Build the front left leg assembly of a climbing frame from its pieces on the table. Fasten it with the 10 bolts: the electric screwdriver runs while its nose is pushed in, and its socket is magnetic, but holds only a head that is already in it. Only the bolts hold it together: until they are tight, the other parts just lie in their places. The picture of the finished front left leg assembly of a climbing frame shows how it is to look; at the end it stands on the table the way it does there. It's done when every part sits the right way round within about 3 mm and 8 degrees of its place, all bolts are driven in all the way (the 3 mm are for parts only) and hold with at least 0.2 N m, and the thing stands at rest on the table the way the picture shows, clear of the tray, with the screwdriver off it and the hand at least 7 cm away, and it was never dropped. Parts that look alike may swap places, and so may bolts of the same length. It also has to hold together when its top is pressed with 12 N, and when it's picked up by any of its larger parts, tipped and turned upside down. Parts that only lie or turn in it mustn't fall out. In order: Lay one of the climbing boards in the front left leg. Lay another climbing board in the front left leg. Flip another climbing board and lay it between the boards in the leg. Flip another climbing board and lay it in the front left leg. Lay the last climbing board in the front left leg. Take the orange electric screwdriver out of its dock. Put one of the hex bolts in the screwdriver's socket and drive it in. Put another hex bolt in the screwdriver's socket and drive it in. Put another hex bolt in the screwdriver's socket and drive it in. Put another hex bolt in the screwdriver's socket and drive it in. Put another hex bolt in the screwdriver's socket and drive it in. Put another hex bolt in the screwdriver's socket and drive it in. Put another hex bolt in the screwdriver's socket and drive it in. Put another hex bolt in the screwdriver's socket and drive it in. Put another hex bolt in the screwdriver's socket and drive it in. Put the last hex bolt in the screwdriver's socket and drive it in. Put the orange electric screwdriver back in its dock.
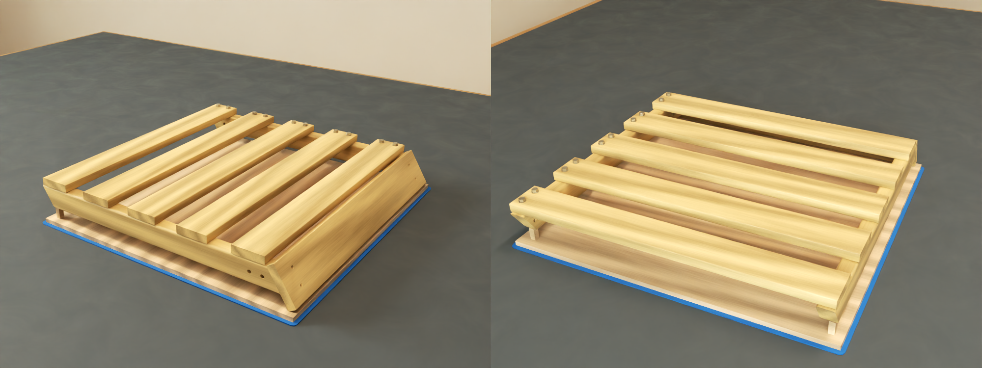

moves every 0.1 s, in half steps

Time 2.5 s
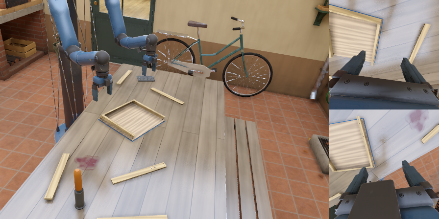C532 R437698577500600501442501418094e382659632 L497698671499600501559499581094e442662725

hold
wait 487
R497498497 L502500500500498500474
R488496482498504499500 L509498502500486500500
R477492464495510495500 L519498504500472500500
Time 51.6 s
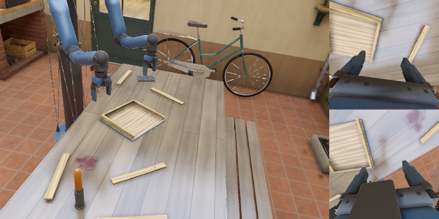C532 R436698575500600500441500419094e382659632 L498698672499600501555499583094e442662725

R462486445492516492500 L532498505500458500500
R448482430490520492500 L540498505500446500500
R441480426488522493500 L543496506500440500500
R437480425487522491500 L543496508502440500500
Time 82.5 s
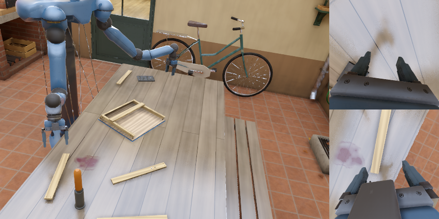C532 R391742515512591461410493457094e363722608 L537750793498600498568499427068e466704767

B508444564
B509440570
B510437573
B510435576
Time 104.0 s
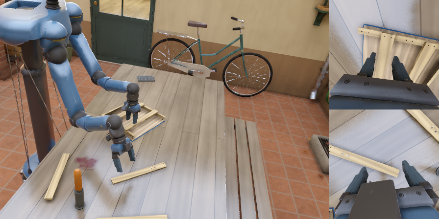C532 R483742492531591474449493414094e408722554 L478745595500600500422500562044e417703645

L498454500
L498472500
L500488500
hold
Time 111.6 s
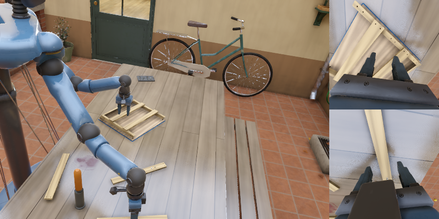C532 R497756434500600501514501401068e438693488 L464740603499600500401499513044e388701615

hold
hold
hold
hold
hold
hold
R500500500
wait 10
R500500500
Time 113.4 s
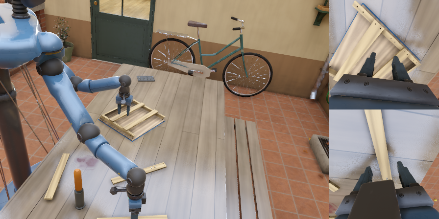C532 R497756434500600501514501401068e438693488 L464740603499600500401499513044e388701615

R500514502
R499530504500500500482
R499536502
R500536500
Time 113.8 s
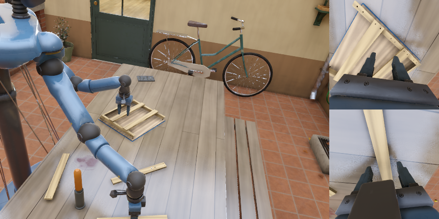C532 R497762434500600501514501401058e438692488 L464740603499600500401499513044e388701615

R500526500
R500518500
R500510500
R500506500
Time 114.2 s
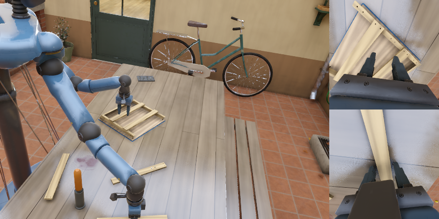C532 R497766434500600501514501401050e439691488 L464740603499600500401499513044e388701615

hold
R500500500
R500500500500502500460
R500500500500502500460
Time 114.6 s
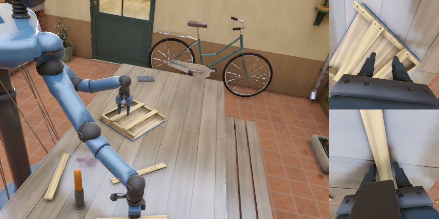C532 R497767434500600501514501401050e439690487 L464740603499600500401499513044e388701615

R500498500500500500460
hold
R498498500500500500460
R498500500500500500465
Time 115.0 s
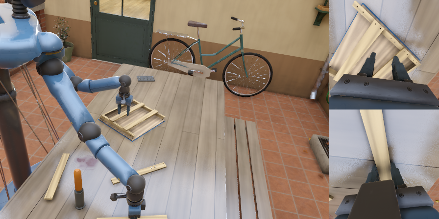C532 R497767434500600501514501401034e439690488 L464740603499600500401499513044e388701615

hold
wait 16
R500494500 L500498502498500499524
R500476500 L503494505488502495500
R500454500 L507488513479506489500
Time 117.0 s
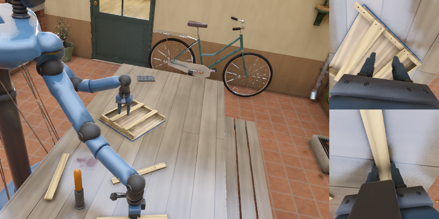C532 R497765434500600501514501401034e439691488 L464740604501600497401502514044e387702617

R501434506501500498500 L511476522467508481500
R508428515505500495500 L511462530457510475500
R525440537513500487500 L508448533454512470500
R541458562522498478500 L502438534457514465500
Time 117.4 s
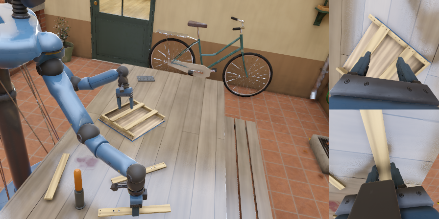C532 R500751438505600505514504401034e437694490 L467732609518593468405524518068e382708627

R550464581527496473500 L494428534460514462500
R552460588530494470500 L486420536462514460500
R545454594532492470500 L478414536466514459500
R537446596532488472500 L470412536469512458500
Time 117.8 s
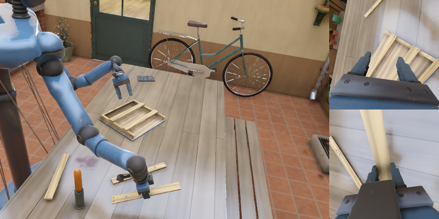C532 R509743455522595523519519404034e435700494 L465717616536575444417553517068e374714638

R529442598530486472500 L459412534473512457500
R521440596530484472500 L452414530476512460500
R510438594531482474500 L452424524481510463500
R502436594529480477500 L455436517486508468500
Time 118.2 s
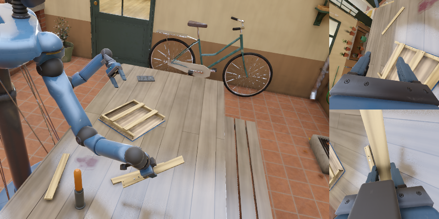C532 R515730476537581546535534413034e433705498 L456698623550549429439578511068e365719644

R496438594528478479500 L468454505490508476500
R495444592527480483500 L484472494492506483500
R504464596527482494500 L500490484494504491500
R514482603527486502500 L509502479
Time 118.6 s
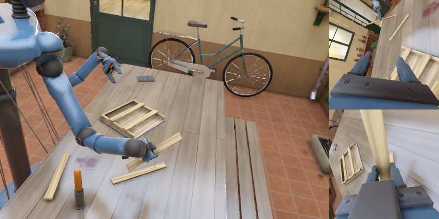C532 R514717499537563568553546429034e432709503 L450689623554535423453588507068e362720644

R519494606527488508500 L509504486
R517496607526488512500
R511494608524488513500
R505492608524488513500
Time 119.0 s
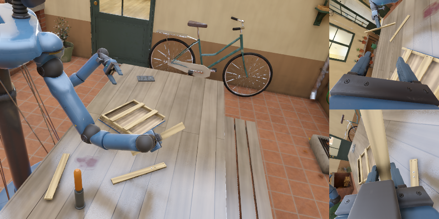C532 R517716520527552581554561442034e435710511 L452690621553534423453588507068e362720644

R501490607524488515500
R497490608525486519500
R490492607523486519500
R486492606523486519500
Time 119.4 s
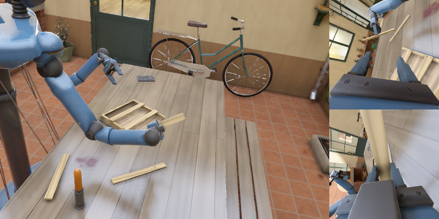C532 R517714547510538592550578462034e437711519 L452690621553534423453588507068e362720644

R481488603522484522500
R477486602522484524500
R473486603521484526500
R471486602521482526500
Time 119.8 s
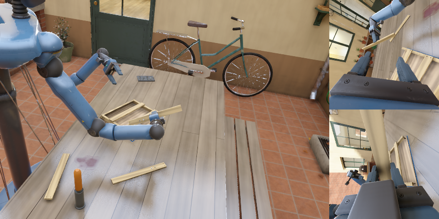C532 R512712567496525597540589479034e438713528 L452690621553534423453588507068e362720644

R466484599519480526500
R459484596517480529500
R455484595518480531500
R452484594516480533500
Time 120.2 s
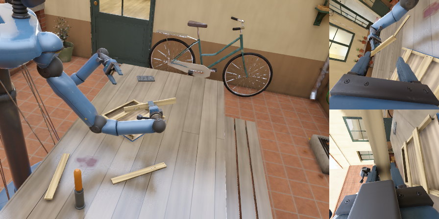C532 R503708591475506597518598498034e437714537 L452690621553534423453588507068e362720644

R449484588514478534500
R448486582514476534500
R447484578512476534500
R444482575510476535500
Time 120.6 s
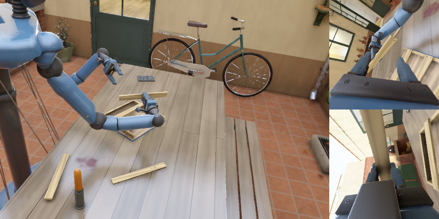C532 R491705610459488591491599509034e435715546 L452690621553534423453588507068e362720644

R440482570508476535500
R442486565506476534500
R445488556505476532500
R452490548505478528500
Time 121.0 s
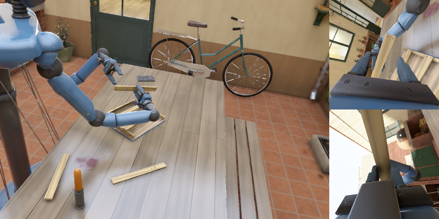C532 R479702625448472581464593509034e432717554 L451690621553534423453588507068e362720644

R465492533503484520500
R478494520501490512500
R490496509
hold
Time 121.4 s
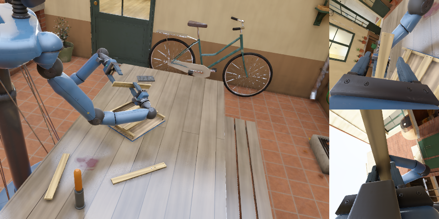C532 R473700630445466576454588507034e430717557 L452690621553534423453588507068e362720644

hold
hold
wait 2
R500498500500500502500
hold
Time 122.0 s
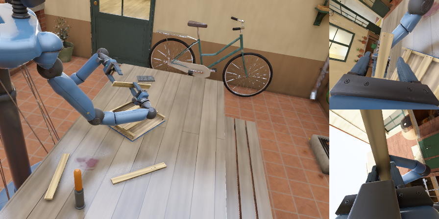C532 R473700630445465576453588507034e430717557 L452690621553534423453588507068e362720644

hold
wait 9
L505502488
L514508474502498500482
L519512469
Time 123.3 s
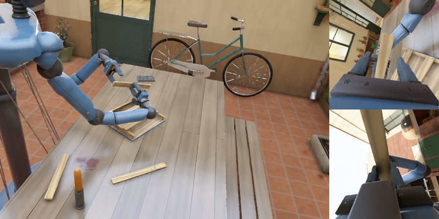C532 R473700630445465576453588507034e430717557 L453690620553534423453588507068e362721642

L521512468
L519510475
L512506483
R498500500 L506504490
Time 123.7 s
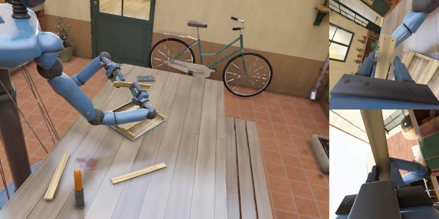C532 R473700630445465576453588507034e430717557 L457693613554535423453588507050e363720640

L503502493
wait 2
L500500500500500500460
L500500500500500500460
L500500500500500500460
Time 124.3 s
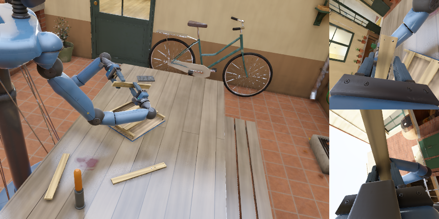C532 R473700630445465576453588507034e430717557 L458694612554535423453588508050e363721639

hold
L500498500500500500460
L500498500500500498490
L500498500500500498490
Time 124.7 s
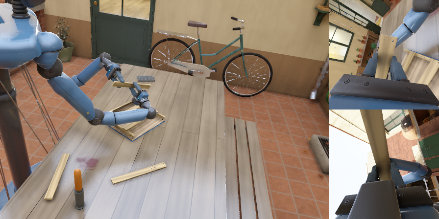C532 R473700630445465576453588507034e430717557 L458694612554535423453588508034e363721639

L500498500500500500490
hold
hold
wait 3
L498498500500500498500
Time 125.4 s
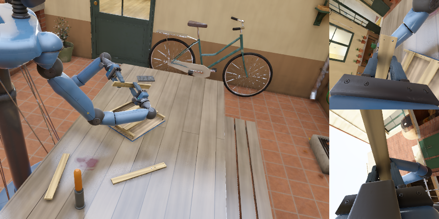C532 R473700630446465576453588507034e430717557 L458694612554535423453588507034e363720639

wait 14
R500500498502500500522
hold
hold
L500498500
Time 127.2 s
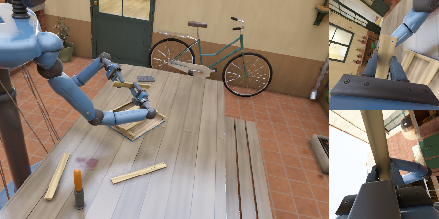C532 R473700630446465576453588507035e430717557 L458694612554535423453588508034e363721639

hold
hold
hold
R509504487
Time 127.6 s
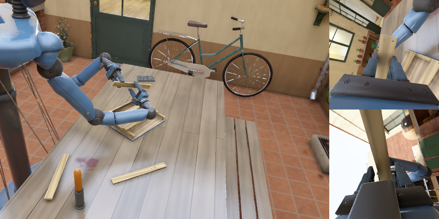C532 R473700630445465576453588507056e430717557 L458694612554535423454588507034e363721639

R521510475500500498500
R529516466495500497500
R533520467490500494500
R537522483478502485500 L496500509502500501500
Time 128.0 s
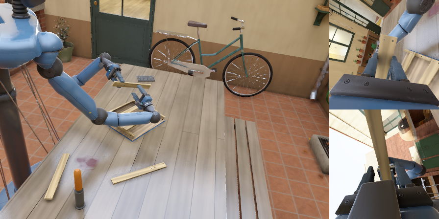C532 R480705623444471578457590503056e435714555 L458694612554535423453588507034e363721639

R539520501465506475500 L492502520505500503500
R545522506458508471500 L504520518512500507500
R554524502454510470500 L520546508520498516500
R564522491453514468500 L533568498527498520500
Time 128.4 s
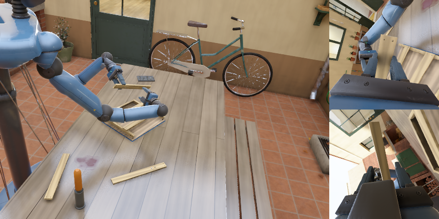C532 R491710624448509585476594475056e443708554 L460701616551548428446583516034e365719640

R572518481453516468500 L538578495532500523500
R579514471453518468500 L534580496535500525500
R583508462454520470500 L526574498537500524500
R583500453454522472500 L518566500537502524500
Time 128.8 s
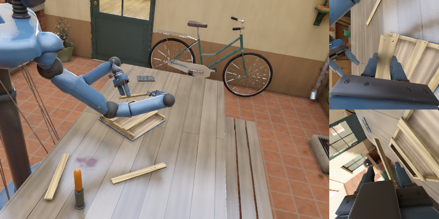C532 R507713618463544582491586449056e451701553 L466716615541570441434567534034e373715637

R586494447454522472500 L510560500537502524500
R586486438456524471500 L506556501537502524500
R583478433461526472500 L502552500536504522500
R577472428463526476500 L501548496534504523500
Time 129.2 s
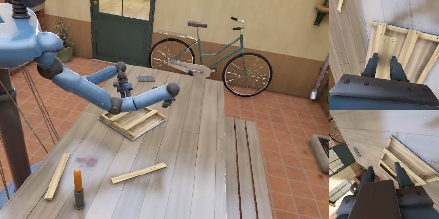C532 R528710602493576564495564423056e457693552 L468731615522591465424539552034e380710631

R573468425464526478500 L498546490535504525500
R568462424466526479500 L497546478537504524500
R564456423468526479500 L496548466536504522500
R557450421470526478500 L496548464531506517500
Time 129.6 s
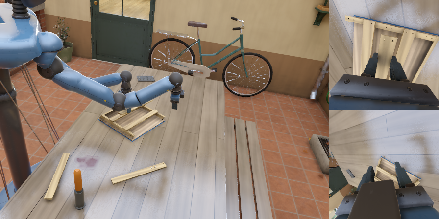C532 R543701585517589543487545412056e462686551 L468741609504599490421509561034e386704623

R549448421473526480500 L493546471524506513500
R543444422473526482500 L494542483516502506500
R541440422474526484500 L496534493507500503500
R534440426476524485500 L498520499
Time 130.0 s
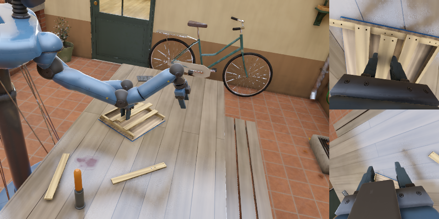C532 R553689567535592520474530408056e465680549 L467750606499600500422499563034e388701617

R527444434478522485500
R519456448483516488500
R511470467490512492500
R504484483
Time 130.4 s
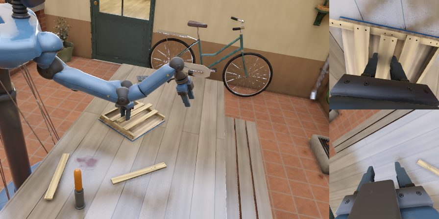C532 R557680557543590506466522409056e467676548 L467750606499600499422500563034e388701617

R501494494
L500500500
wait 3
L500498500
hold
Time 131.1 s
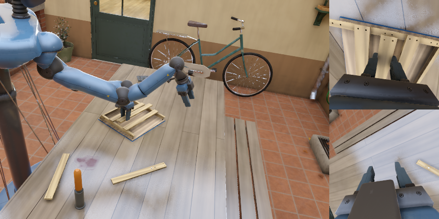C532 R557680557543590506466522409056e467675548 L467750606499600499422500563034e388701617

hold
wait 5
L495508495
L489516490
L491520490502502500500
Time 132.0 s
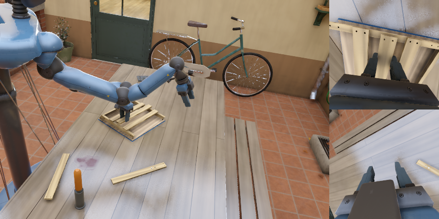C532 R557680557543590506466522409056e467675548 L466753605499600499422500563034e387702617

L495520495
L498514500500500500500
L500506502
L500502500
